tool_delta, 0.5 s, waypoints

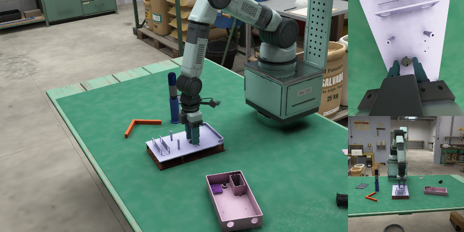R 10 797 1329, 1 100 -2, -41 2 91, 38. Camera 854, -4 46 89, 100 8 0

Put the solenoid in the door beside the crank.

R471570474499500526518
